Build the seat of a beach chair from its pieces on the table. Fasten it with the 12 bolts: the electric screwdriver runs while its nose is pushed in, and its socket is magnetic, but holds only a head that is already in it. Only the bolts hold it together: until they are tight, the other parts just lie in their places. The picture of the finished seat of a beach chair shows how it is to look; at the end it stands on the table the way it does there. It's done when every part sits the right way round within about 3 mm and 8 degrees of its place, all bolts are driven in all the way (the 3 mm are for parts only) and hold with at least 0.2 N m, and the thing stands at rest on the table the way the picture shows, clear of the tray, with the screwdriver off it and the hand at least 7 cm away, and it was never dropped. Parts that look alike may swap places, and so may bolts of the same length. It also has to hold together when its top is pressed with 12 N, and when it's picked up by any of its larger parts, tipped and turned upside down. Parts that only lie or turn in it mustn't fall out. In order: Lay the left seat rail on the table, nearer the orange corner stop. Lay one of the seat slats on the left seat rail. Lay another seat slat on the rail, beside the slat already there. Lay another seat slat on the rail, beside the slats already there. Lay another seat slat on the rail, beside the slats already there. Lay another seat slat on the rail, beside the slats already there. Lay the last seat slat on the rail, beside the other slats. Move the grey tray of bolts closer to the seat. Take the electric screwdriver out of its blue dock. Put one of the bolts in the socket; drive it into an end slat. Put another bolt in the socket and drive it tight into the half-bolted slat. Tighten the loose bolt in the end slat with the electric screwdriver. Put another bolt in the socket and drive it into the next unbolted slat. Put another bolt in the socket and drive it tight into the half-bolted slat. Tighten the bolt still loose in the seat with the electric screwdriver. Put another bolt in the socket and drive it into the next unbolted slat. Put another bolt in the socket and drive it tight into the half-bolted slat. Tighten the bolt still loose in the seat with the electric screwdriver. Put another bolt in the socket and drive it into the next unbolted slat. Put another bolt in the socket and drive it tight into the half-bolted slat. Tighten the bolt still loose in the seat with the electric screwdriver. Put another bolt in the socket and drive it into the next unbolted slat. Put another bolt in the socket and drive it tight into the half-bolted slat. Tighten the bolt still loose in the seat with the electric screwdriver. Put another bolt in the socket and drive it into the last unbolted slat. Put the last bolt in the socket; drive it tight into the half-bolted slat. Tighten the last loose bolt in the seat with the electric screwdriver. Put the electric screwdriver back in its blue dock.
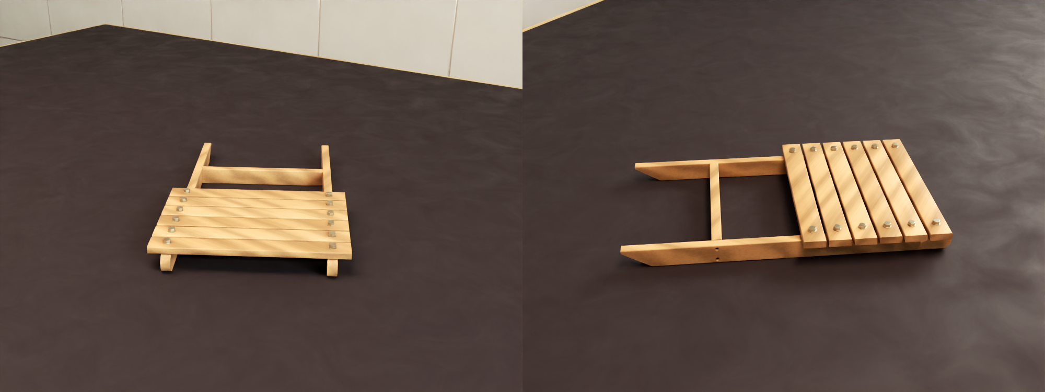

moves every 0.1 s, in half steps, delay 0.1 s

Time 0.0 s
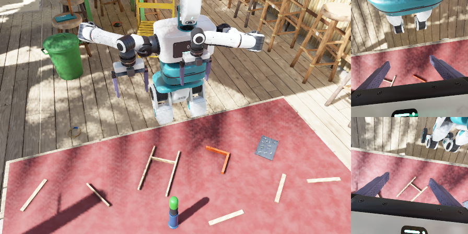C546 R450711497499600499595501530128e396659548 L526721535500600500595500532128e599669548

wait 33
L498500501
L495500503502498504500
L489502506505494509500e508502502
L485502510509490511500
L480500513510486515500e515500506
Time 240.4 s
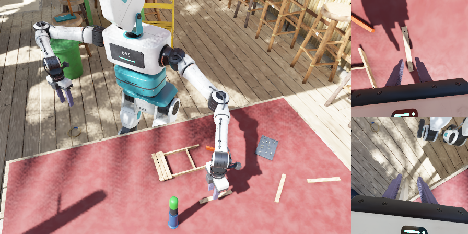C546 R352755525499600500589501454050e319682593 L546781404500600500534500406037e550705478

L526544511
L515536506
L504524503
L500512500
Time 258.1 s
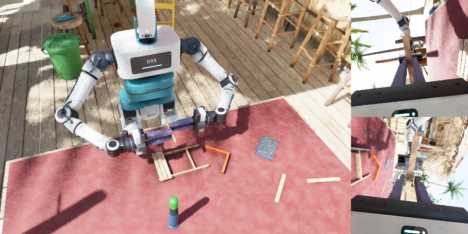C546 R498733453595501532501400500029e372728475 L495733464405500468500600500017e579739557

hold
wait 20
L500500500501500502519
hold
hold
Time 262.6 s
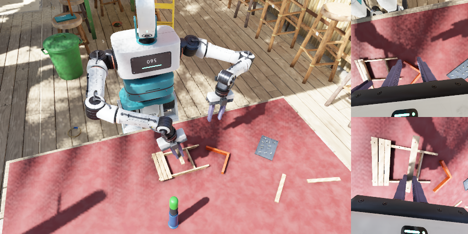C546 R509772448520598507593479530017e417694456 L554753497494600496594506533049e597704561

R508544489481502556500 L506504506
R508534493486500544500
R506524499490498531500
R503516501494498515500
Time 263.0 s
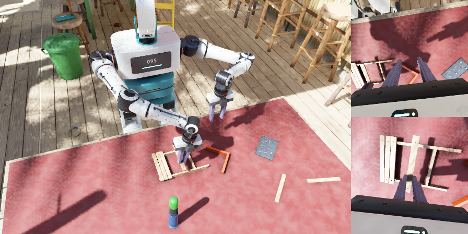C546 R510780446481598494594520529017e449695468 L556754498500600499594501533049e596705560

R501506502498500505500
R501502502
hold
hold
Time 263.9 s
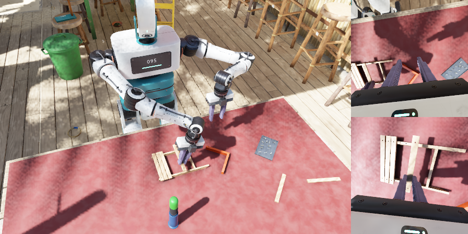C546 R511782446477597492592524529017e456698473 L555754498500600499595500533049e596705560

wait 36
R496502497
R486504496
R473510492e471490477
R458514486500498500500 Le501494497
R451516486
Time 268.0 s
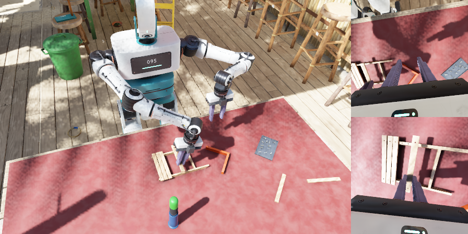C546 R508783445477597492592524529017e453697470 L555754498500600499595500533049e596706559

R457518487 L502498499500500500500
R470522491
R485514494
R493508499 L500500500
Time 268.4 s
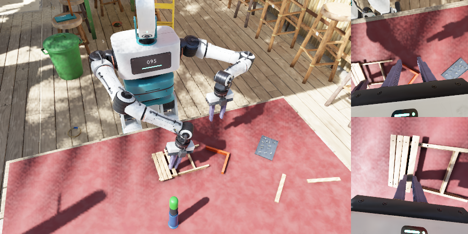C546 R499787441477597492592524530017e445696465 L556754498500600499595500532049e597704560

hold
hold
hold
hold
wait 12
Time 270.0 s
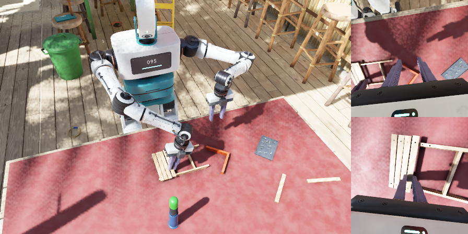C546 R498788441477597492592525530017e444697465 L556754498500600499595500532049e597704559

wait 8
R500502500499500503500
R499504498
R500504500
R500504500500500500505
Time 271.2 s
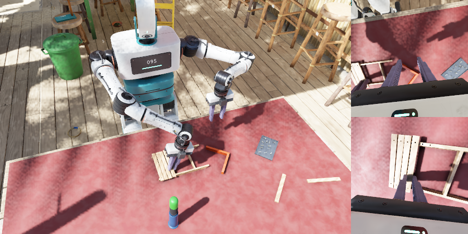C546 R498789441476597492592526530017e445697465 L556754498500600499595500532049e597704559

R500502500
R500502500500500500514
hold
R500502500500500500505
hold
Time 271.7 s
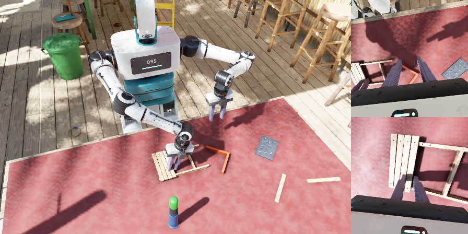C546 R498789441476597492592526530031e445698465 L556754498500600499595500532049e597704559

hold
hold
hold
hold
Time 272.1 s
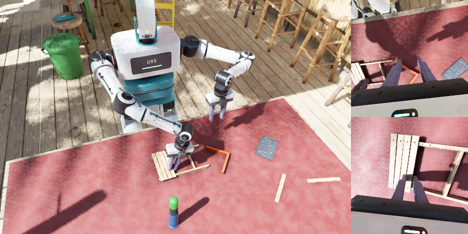C546 R498789441476597492592526530022e445698465 L556754498500600499595500532049e597704559

R500498500500500500505
hold
hold
hold
hold
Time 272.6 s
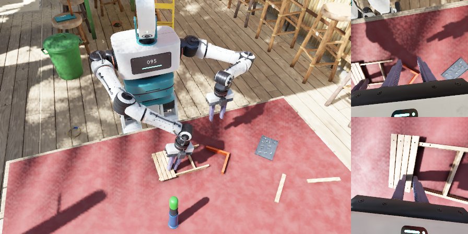C546 R498789441476597492592526530025e445697465 L556754498500600499595500532049e597704559

hold
R500500500500500500503
hold
hold
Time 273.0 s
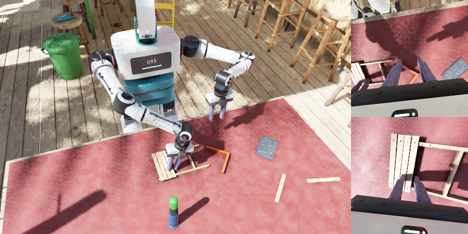C546 R498789441476597492592526530030e445697465 L556754498500600499595500532049e597704559

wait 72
R502492499
R503480501
R505464504
R501454506500500500504
R483452507501500497500
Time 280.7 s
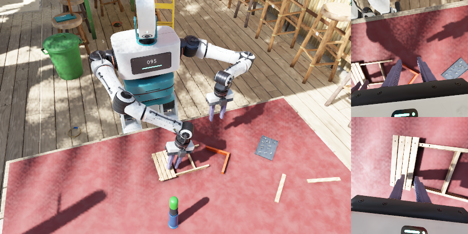C546 R498784442476597492592526530030e445695465 L556754498500600499595500532049e597704559

R461458508
R439466509502500495500
R423472513503500494500
R415474515505500493500
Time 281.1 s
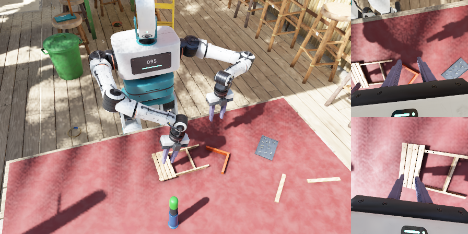C546 R491775443478597492593523530034e433687460 L556754498500600499595500532049e597704560

R412474514505500493505
R412474514503502494500e392472495
R411474517503502494500
R411474517505500493500
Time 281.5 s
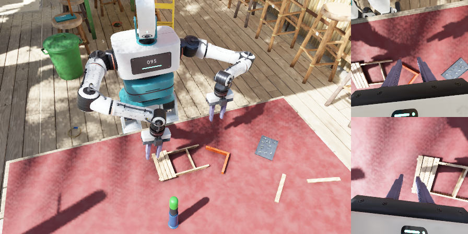C546 R472769446485599494594516530039e409681456 L556754498500600499595500532049e597704560

R413474516505500493505
R412474514503500494500
R412474514503500494503e397488536
R410474515503500494500
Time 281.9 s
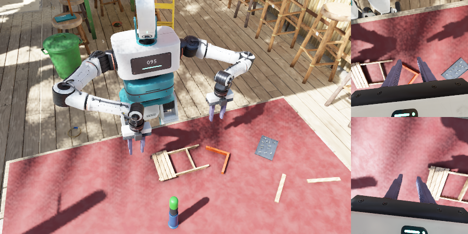C546 R452763449491600496595510531044e384679459 L556754498500600499595501532049e597704559

R413474516503500494500
R416476514504500495500
R424478512504500495503
R444484510503500496500
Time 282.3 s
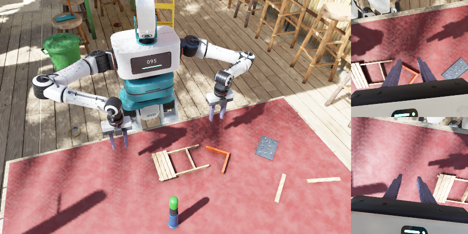C546 R433757452497600498595504531047e361679471 L556754498500600499595500532049e597704560

R464492506
R482496501
hold
R500500500502500499500
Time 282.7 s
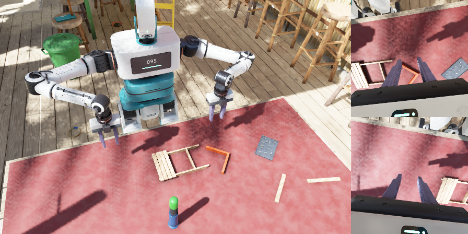C546 R424755453499600499595501531050e353680478 L556754498500600499595500533049e597704560

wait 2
R500500500
hold
B499500500
B492500500
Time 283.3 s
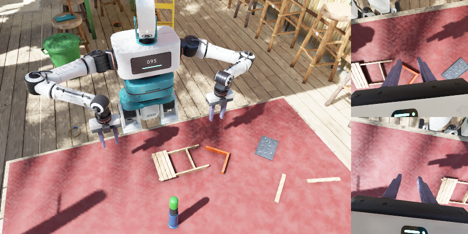C546 R424755453500600499595501531050e352681478 L556754498500600499595500532049e597704560

B478500500
B468500500
B467500500
B478500500
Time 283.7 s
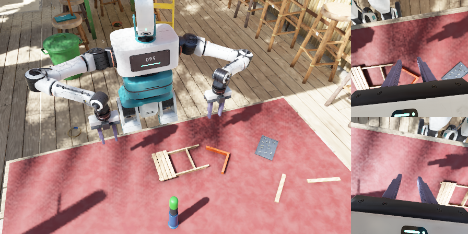C546 R421755461499600500595501531050e350681486 L553754506500600499595500532049e594704567

B492500501
R504502495 L504502498 B501500506
R511502494501498502500 L506502506502498499500 B502500512
R518500495500496500500 L510500515500496500500 B501500519
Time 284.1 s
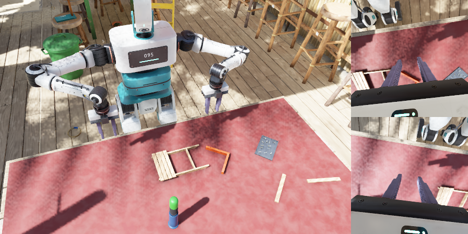C546 R420755466500600499595501532050e349680491 L552754512500600499594500533049e592704574

R520498496500494500500 L513500520500494500500 B500500526
R524500494500494500500e521488484 L512500521500494500500 B500500533
R524500494500494500500 L512500521500494500500 B500500539
R522500495500494500500 L512500521501494502500 B500500545
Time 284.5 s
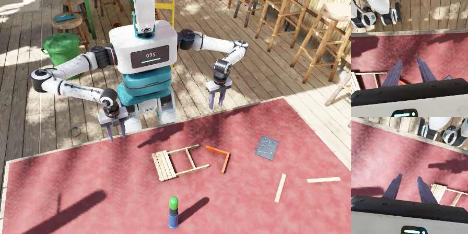C546 R434755463499600499590501543050e360679479 L558754524501600499590500544049e593702589

R521500497500494500500 L509500520501494502500 B500500550
R521500497 L508500518500494500500 B500500556
R520500498499496498500 L508500518 B500500561
R519500501499494498500 L506500519500496500500 B499500565
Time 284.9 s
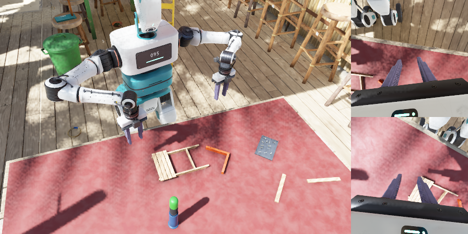C546 R456755460499600499581501559050e381678463 L567754544500600499579500561049e588700616

R517500502 L503500519500496500500 B499500569
R515500503498496501500 L502500515500496500500 B500500573
R514500501 L501500513500496500500 B501500576
R513500502500496500500 L502500512500496500500 B500500578
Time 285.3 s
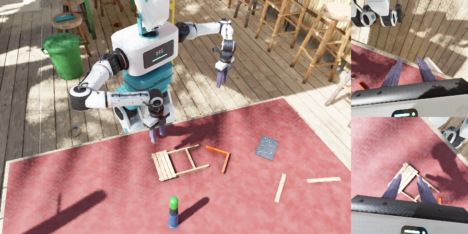C546 R485755465500600499564501577050e411677450 L571754573500600499562500578049e575698648

R509500504 L500500512 B500500580
R506498503 L499500510500498500500 B500500582
R506500503500498500500 L498500505 B500500583
R505500502 L499500503 B500500583
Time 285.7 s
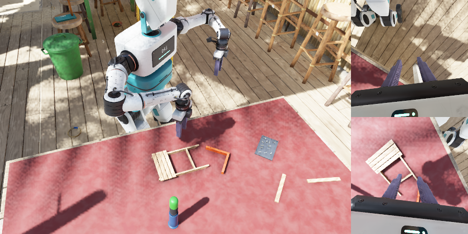C546 R513755476500600499541501591050e446677443 L568754604501600499539500592049e552697677

L499500503 B500500582
B500500581
R497500499 B500500580
L501500497 B500500579
